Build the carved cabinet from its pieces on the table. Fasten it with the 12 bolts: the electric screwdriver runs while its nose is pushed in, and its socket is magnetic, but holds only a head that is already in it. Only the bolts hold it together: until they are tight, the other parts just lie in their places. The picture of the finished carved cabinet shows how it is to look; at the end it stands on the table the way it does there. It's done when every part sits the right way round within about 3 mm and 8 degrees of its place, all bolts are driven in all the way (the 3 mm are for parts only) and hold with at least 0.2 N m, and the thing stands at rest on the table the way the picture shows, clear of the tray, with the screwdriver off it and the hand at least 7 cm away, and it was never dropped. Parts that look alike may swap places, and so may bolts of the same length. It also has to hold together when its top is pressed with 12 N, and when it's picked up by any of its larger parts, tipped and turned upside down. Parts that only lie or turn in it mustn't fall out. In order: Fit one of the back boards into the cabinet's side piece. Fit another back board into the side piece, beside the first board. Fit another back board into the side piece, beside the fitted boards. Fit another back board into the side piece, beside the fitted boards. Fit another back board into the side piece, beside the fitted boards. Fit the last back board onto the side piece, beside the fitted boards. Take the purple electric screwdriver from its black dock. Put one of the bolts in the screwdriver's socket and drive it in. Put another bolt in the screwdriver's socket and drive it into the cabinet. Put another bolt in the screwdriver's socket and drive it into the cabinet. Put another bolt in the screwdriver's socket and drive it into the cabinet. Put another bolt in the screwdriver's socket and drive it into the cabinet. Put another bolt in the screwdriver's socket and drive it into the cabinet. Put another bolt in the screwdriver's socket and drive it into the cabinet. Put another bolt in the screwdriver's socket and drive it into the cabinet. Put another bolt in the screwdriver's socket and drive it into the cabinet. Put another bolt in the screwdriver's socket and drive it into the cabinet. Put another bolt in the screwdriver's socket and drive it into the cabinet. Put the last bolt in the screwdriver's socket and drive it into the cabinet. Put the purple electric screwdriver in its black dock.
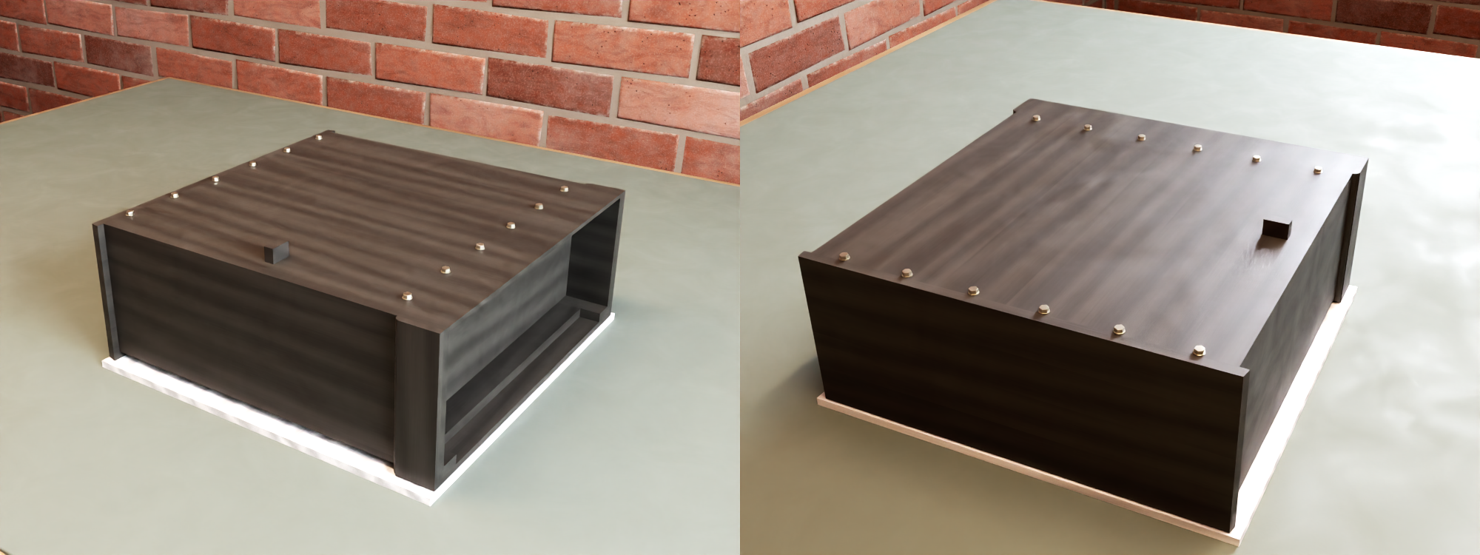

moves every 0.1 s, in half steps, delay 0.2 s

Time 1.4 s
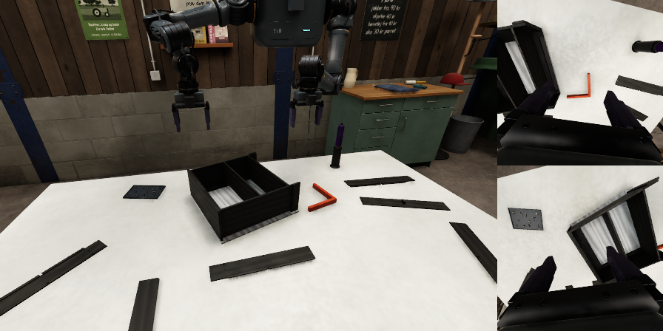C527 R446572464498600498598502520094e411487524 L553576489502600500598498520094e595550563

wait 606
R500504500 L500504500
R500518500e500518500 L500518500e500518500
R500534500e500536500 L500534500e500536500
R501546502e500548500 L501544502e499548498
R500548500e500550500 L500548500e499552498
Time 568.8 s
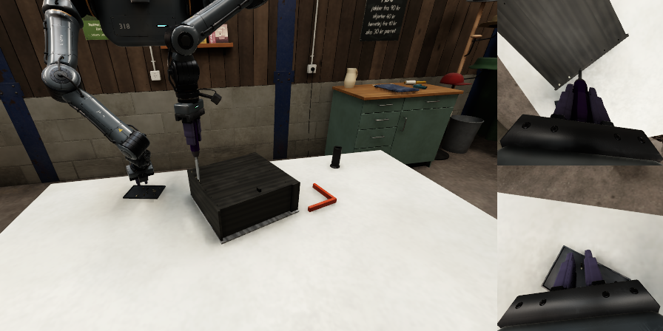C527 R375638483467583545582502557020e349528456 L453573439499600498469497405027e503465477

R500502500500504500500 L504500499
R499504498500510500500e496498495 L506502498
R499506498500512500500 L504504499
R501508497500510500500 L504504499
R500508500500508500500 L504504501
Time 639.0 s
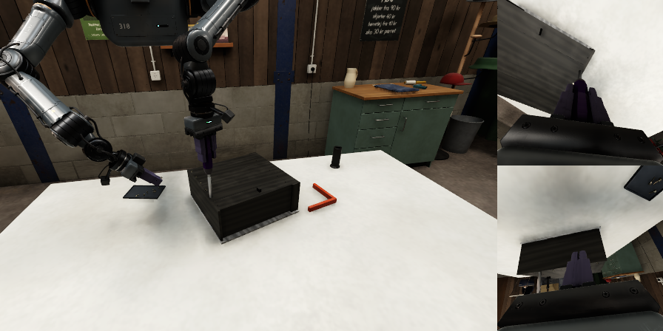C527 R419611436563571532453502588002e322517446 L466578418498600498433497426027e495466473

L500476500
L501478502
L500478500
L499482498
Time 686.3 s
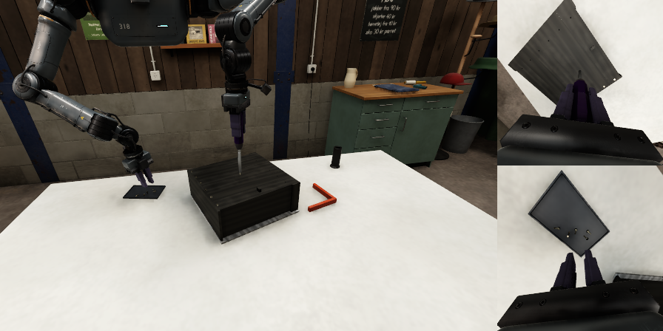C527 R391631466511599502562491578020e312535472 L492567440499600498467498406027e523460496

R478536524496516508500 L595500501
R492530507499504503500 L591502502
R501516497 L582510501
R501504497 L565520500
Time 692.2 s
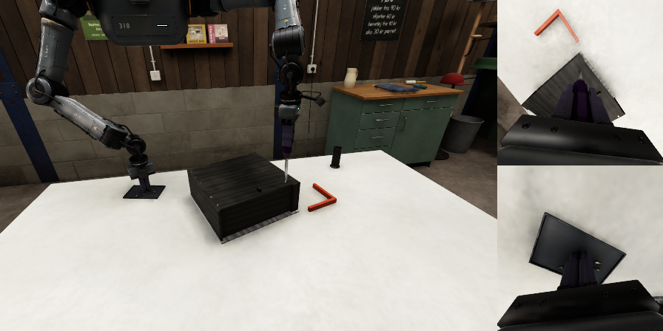C527 R383645474499600497582503558006e314539480 L529576441499600498467498406027e528465503

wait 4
R498498501
R495488504 L500502500
R492482509 L500504500
R489488512 L500506500
R489498510 L500508500
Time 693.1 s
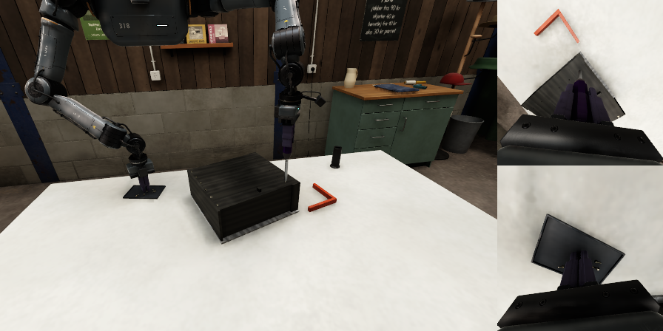C527 R383643474499600497582503558006e312539480 L529577441499600498467498406027e528466503

R492506507 L500510500
R494510506 L500510500
R497508503 L500510500
R498506501
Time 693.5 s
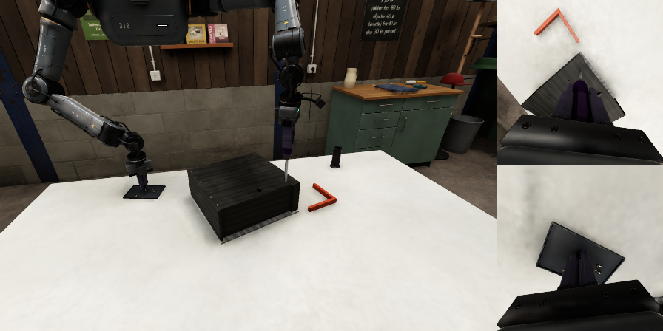C527 R381643476499600497582503558006e310538481 L529577441499600499467498406027e527466502

R498506501
R498504501
hold
R499500498500500500506 L501508502
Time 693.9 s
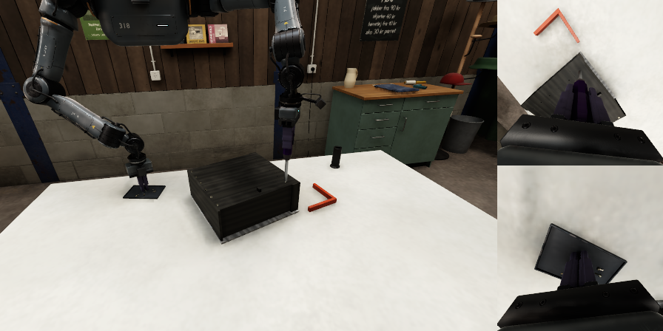C527 R380644477499600497581503558006e310538481 L529578440499600499467499406027e527467502

hold
hold
R498500501
hold
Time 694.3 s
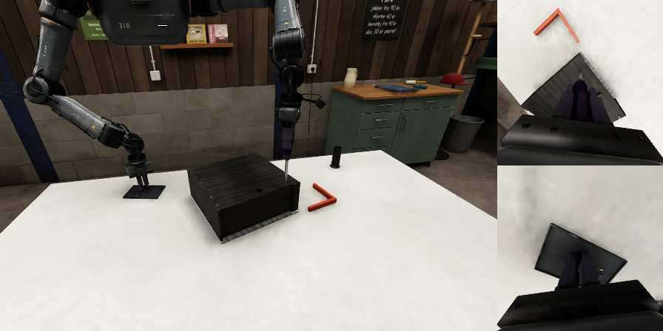C527 R380644477499600497581503558012e310539481 L530578441499600499467498406027e527467502

R498496501
R498492501e496498493
R498488501
R500486500
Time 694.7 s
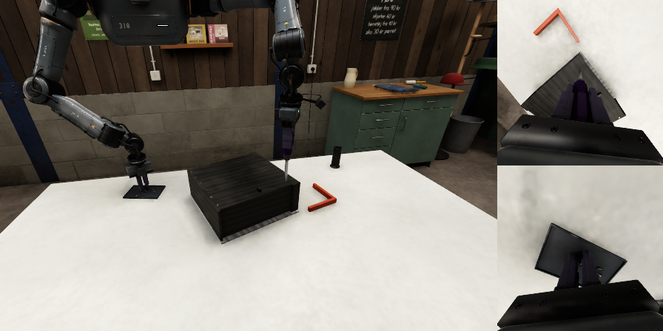C527 R380644477499600497582503558012e310538481 L530578441499600499467498406027e527467502

R500488500
R498490501
hold
L501508502
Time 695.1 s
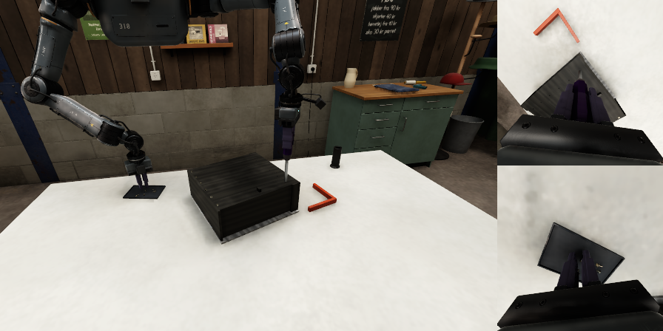C527 R380641477499600497582503558012e309538480 L530578441499600499467498406027e527467502

hold
hold
R500500500
hold
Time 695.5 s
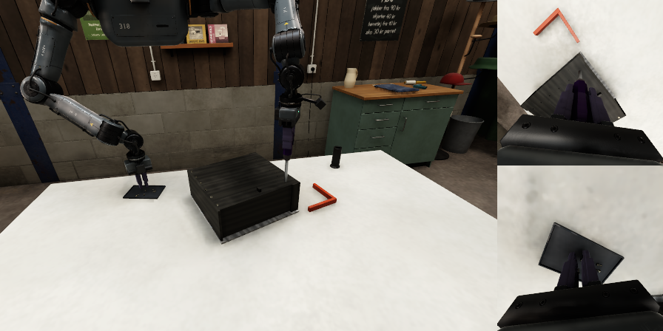C527 R380641477499600497582503558012e309538480 L530578441499600498467498406027e527467502

L500508500
hold
hold
hold
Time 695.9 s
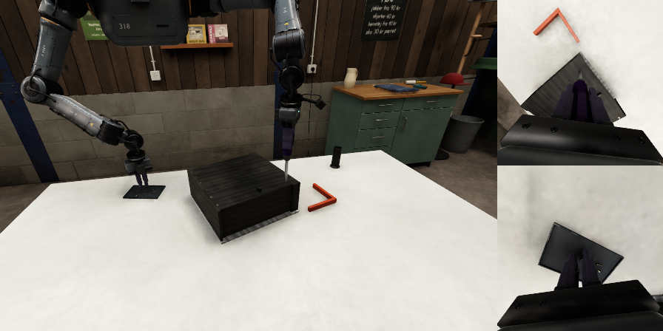C527 R380641477499600497582503558012e309538480 L530578441499600499467498406027e527467502

hold
hold
hold
L501508502
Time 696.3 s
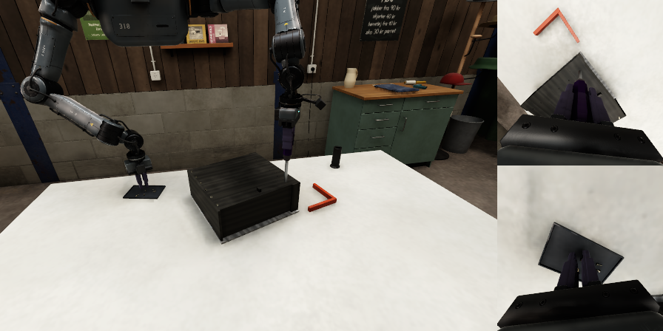C527 R380641477499600497582503558012e309538480 L529578440499600499467498406027e527467502

hold
hold
hold
hold
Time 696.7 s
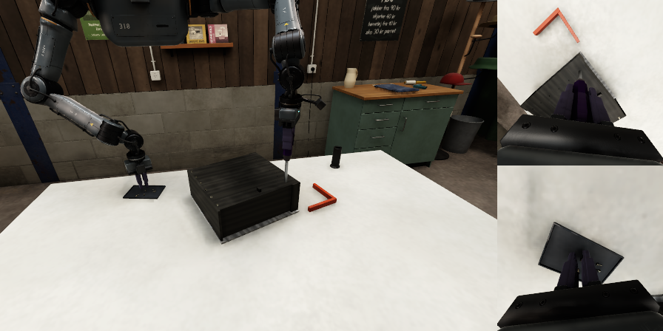C527 R380641477499600497582503558012e309538480 L530578441499600499467498406027e527467502

hold
hold
L501508502
hold
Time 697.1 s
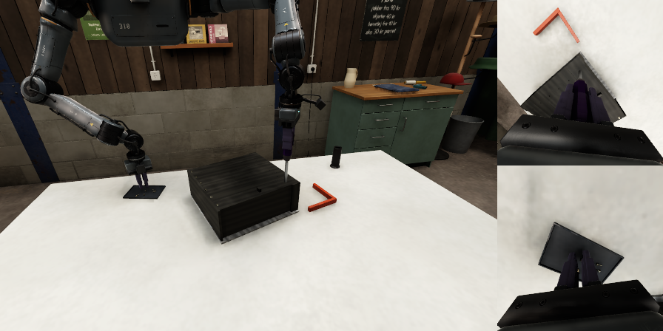C527 R380641477499600497582503558012e309538480 L530578441499600499467498406027e527467502

hold
hold
hold
hold
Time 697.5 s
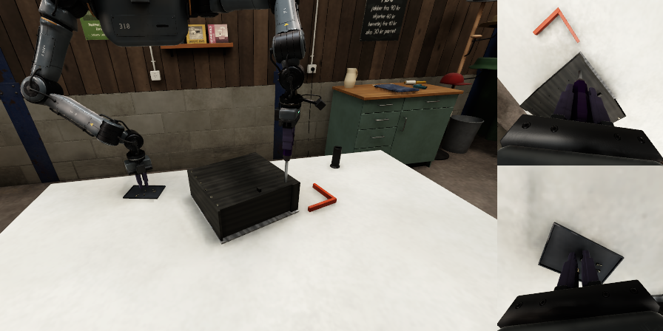C527 R380641477499600497581503558012e309538480 L530578441499600498467498406027e527467502

hold
L500508500
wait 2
L501504502
L501498502
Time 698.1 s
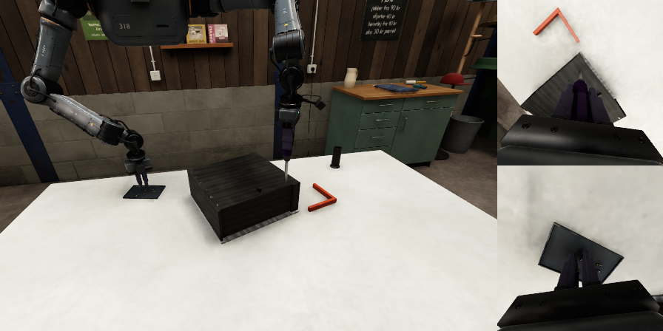C527 R380641477499600497581503558012e309538480 L530579441499600499467498406027e527467502

L501496502
L500494500
L500488500
L499480498
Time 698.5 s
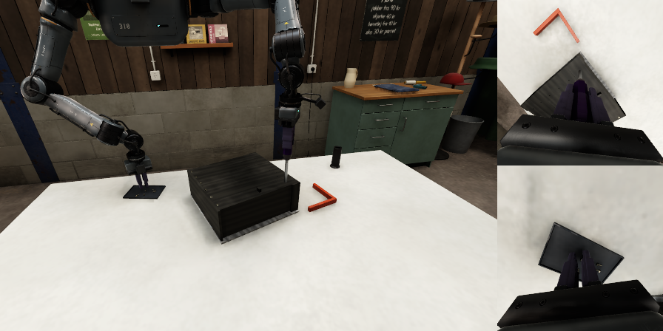C527 R380641477499600497582503558012e309538480 L529578441499600498467498406027e527467503

L501476497
L500476500
L500476500
L502480499
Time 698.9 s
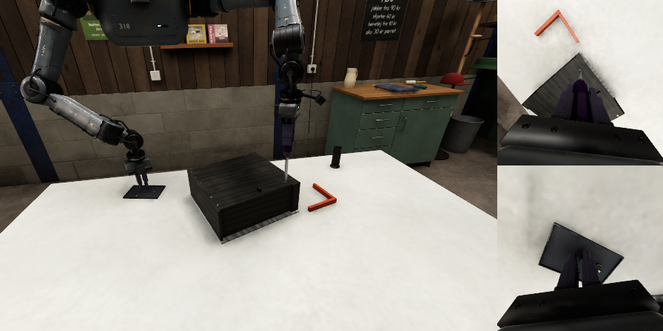C527 R380641477499600497582503558012e309538480 L529575441500600498467498406027e528465504

L502484499
L500486500
L500490500
L500494500
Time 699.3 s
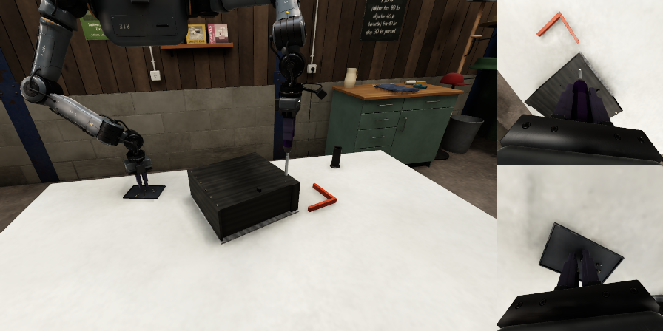C527 R380641477499600497581503558012e309538480 L530570441499600498467498406027e529463505

hold
hold
hold
hold
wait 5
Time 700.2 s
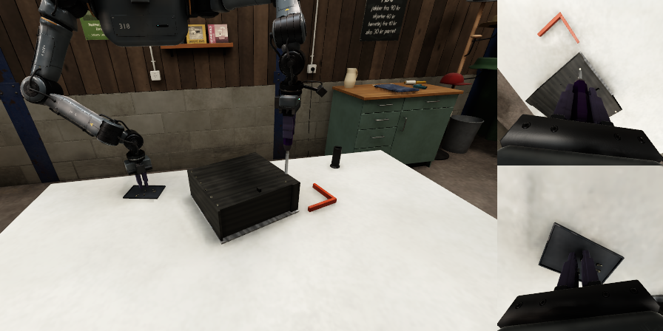C527 R380641477499600497581503558012e309538480 L529569441499600498467498406027e529462505

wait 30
R500496500
R502480499503500501500
R503466495506502504507
R507472483518508511500
R507484477531514517500e582524492
R510496474534516521500
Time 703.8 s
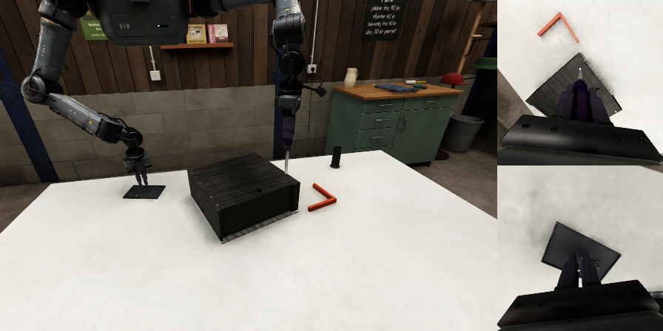C527 R380637476498600499582503557012e309538481 L529569441499600498467498406027e529462505

R509512476532514521500
R506522487524508515500
R503524495
R500518500
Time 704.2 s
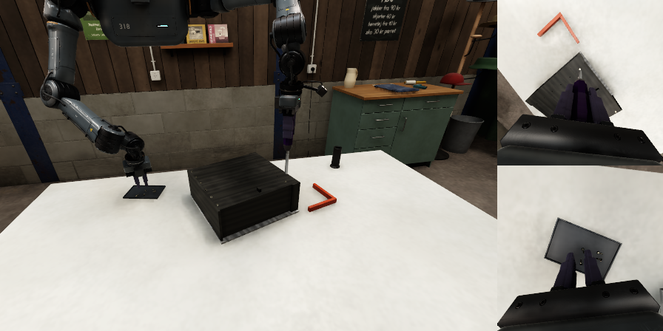C527 R382636471485596523587502549019e328542477 L529569441500600498467498406027e529462505

hold
hold
hold
R498500501500502500500
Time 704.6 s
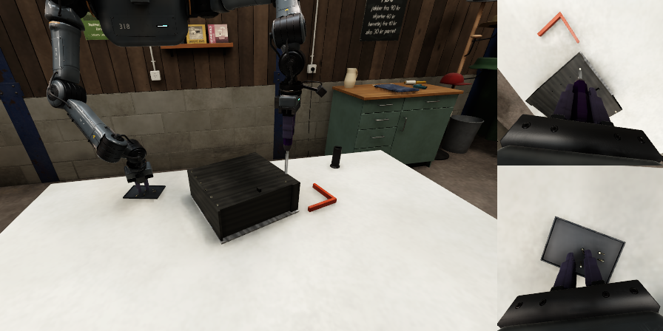C527 R382639471483595527588502548019e334542475 L529569441499600498467498406027e529462505

hold
hold
hold
R502500499500500500491
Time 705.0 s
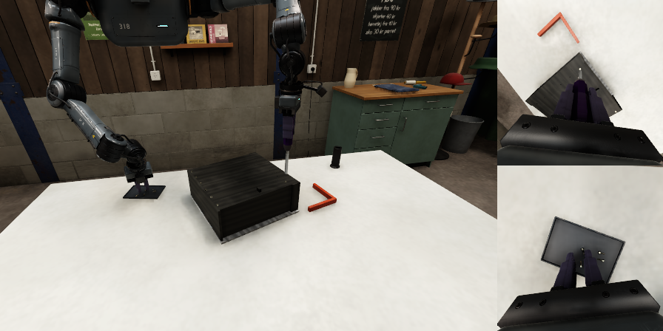C527 R382639471483595527588502547019e333542476 L529569441499600498467498406027e529462505

R501502497
R499504498500504500500
R499506498500508500500
R500508500500508500500
R500508500500506500500
R500506500500504500500
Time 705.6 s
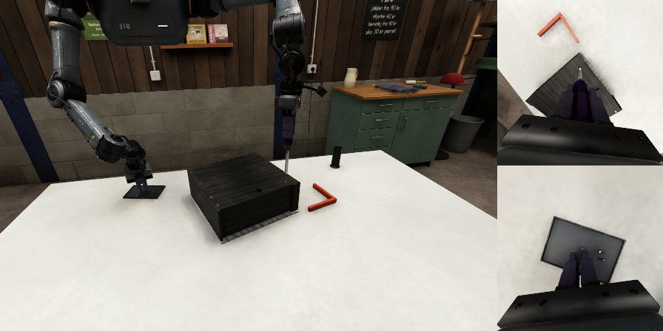C527 R382640471483595528589502545010e333542476 L529569441499600498467498406027e529462505

R499506498
R502506499
R502506499
R500506500
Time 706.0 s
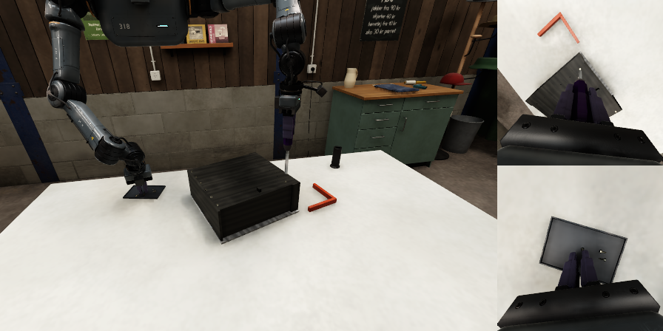C527 R382642471484595529591503542010e333542476 L529569441499600498467498406027e529462505

R500506500
R500504500
hold
R499502498500500500490
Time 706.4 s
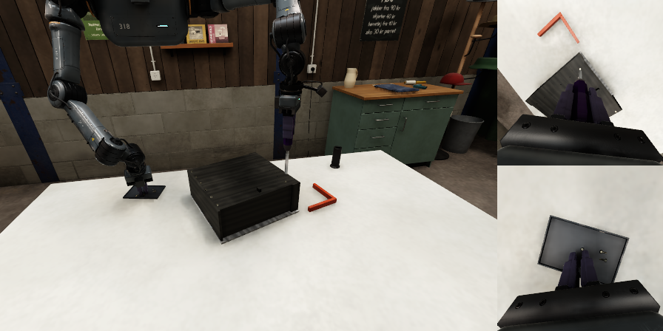C527 R382643471484595529591503542010e334542476 L529569441499600498467498406027e529462505

hold
hold
hold
hold
hold
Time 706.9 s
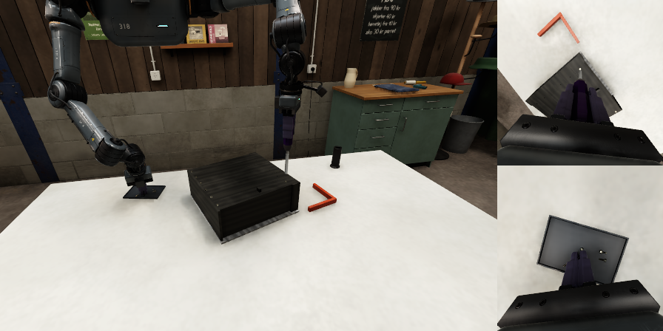C527 R382643471485595529591502542003e334542476 L529569441499600498467498406027e529462505

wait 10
R500492500 L494496500
R501476497 L479494499
R511464490494498494500 L460490498
R526462477486494482500 L437484499
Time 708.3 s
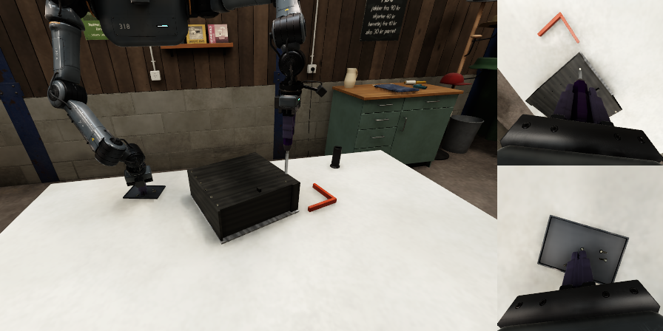C527 R382643471484595529591502542002e334542476 L529569441499600498467498406027e529462505

R532464471481490473500 L418480499500498500500
R536470467475488468500 L403478498
R538474467470488466500 L396480496501496502500
R538474469467486464500 L396482496501496502500e477490468
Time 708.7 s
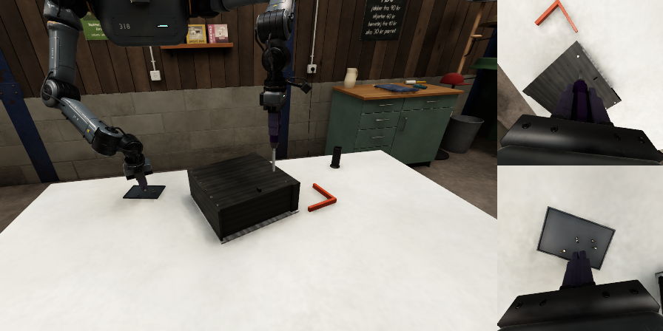C527 R387635466495598519589495546002e325541477 L516566441500600498467498406027e528461504

R539472466466486465500e429478502 L394484497500496500500
R541472466464486466500 L394486497500496500500
R541472464462486466500 L396488496500496500500
R537474465462488468500 L395492500501496502500
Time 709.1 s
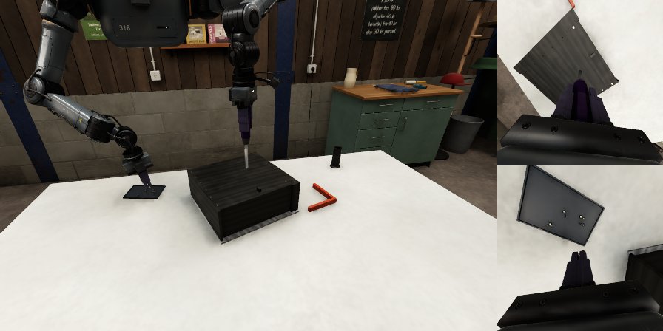C527 R396629459520598496581486557002e310538478 L492562440500600498470498405027e523459498

R537472465461488471500 L394492499501496502500
R538472462459488471500 L396494498500494500500
R538470462457490472500 L394494497
R533470466456492474500 L394496497500496500500e435504450
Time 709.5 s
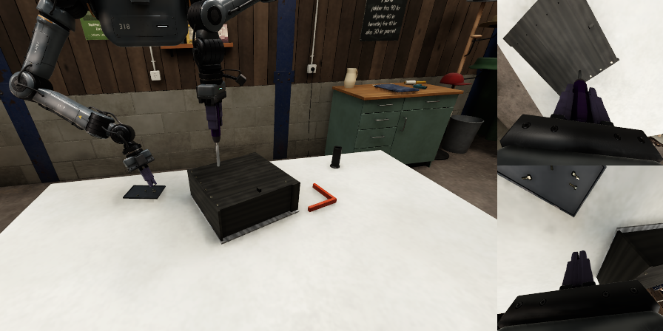C527 R405623451544586473571485569002e302534478 L468560439499600498473498404027e515460487

R533470466459494478500 L394498497500496500500
R532472469465496482500e520510504 L394498499500496500500
R529474474472496486500 L401498499501496502500e424500460
R524480476482498491500e518506498 L411498497e424484466
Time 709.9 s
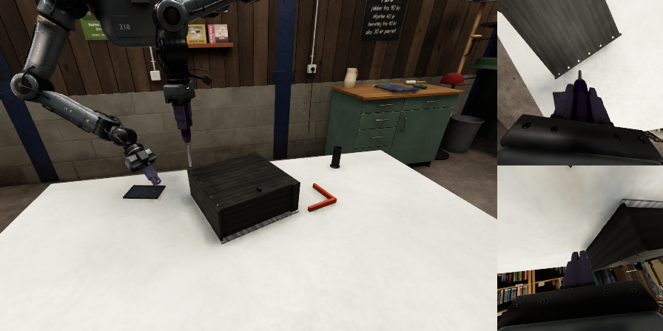C527 R413616443561564453564495577002e302536480 L444560438500600497477497403027e500462476

R517488482491500497500 L427500496498498501500
L449500500
R502496499 L468494498
L487498498
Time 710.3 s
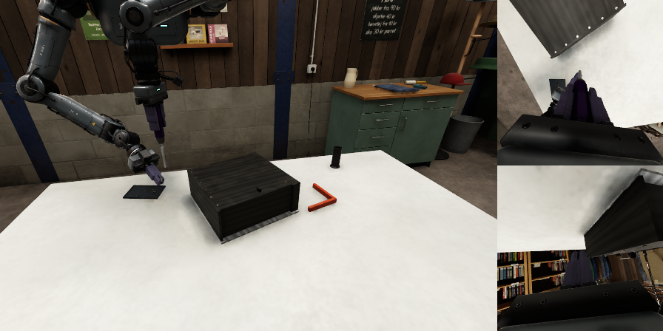C527 R419612438566552446562502578002e306537480 L425560438500600497479497402027e485461468

hold
hold
hold
hold
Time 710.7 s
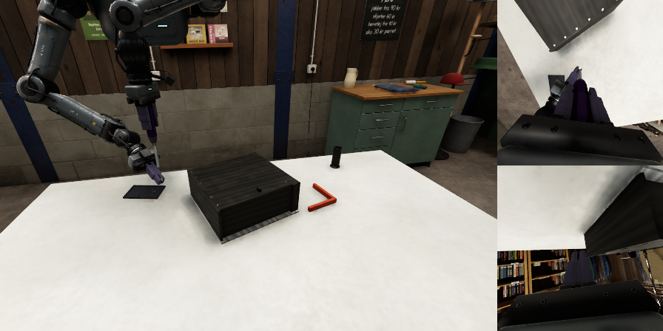C527 R419611438566552446562503578002e306537480 L420560437499600497479497402027e481461467

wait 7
L500510500
L502524499
L500526500
L500520500500498500500
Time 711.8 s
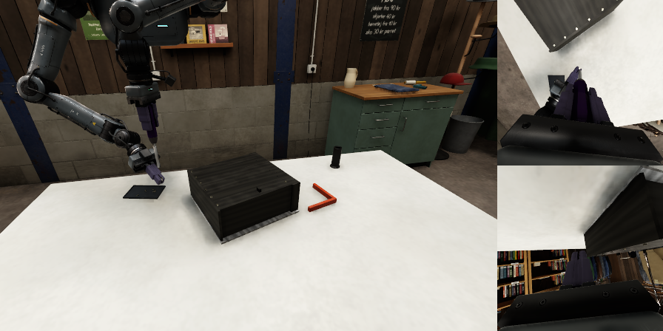C527 R419611438566552446562502578002e306537480 L421561437499600497479497402027e481462467

L501518502
L501514502
L500512500
L501510497500498500500
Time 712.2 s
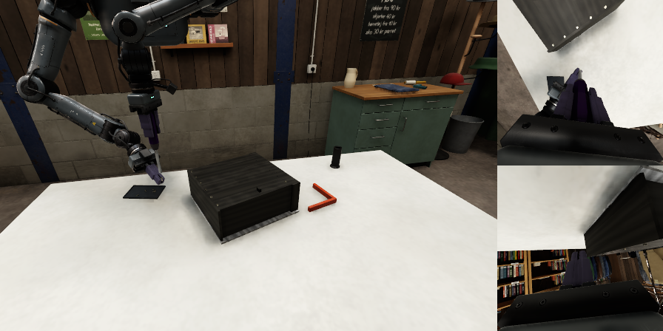C527 R419611438566552446562502578002e306537480 L421566437499600497480497402027e481466467

L500508500e495500497
R500498500 L500506500
L500504500
L500504500
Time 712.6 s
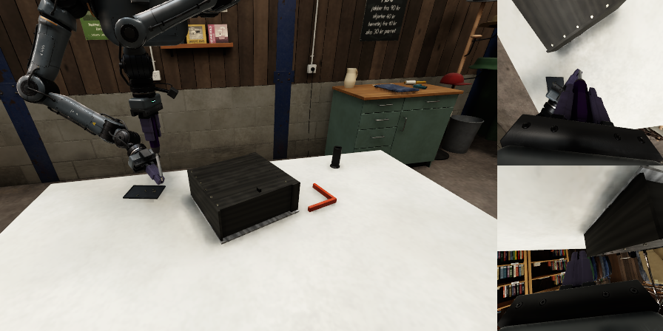C527 R419611438566552446562502578002e306537480 L421569438499600498481497402027e480467467

L500502500
L500502500
L500502500
L500502500
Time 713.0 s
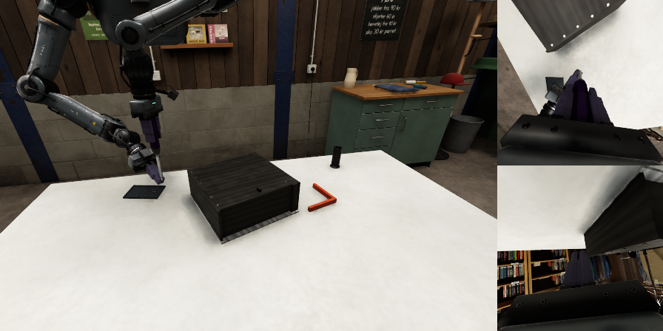C527 R419611438566552446562502578002e306537480 L421570438499600497481497402027e480467467

L500502500
L500502500
hold
R500500500499500498500
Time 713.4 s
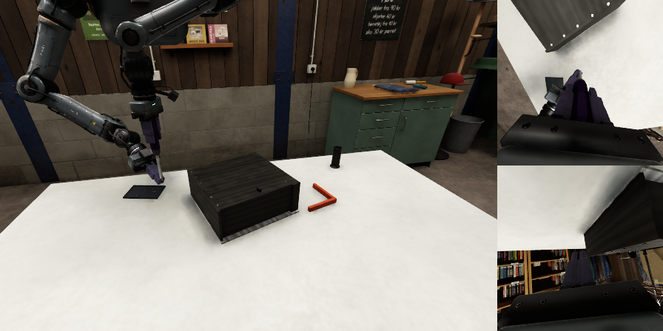C527 R419611438566552446562502578002e306537480 L421571438499600497481497402027e480468467

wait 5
R499498498
hold
hold
hold
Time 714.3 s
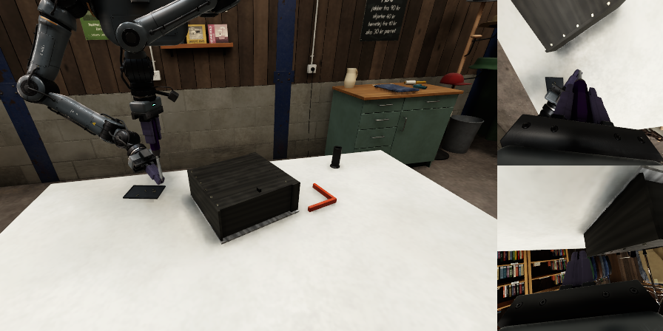C527 R419611438567551446562502578002e306537480 L421571438499600497481497402027e480468467

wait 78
R500500500500500500515
R500500500500500500509
hold
hold
hold
hold
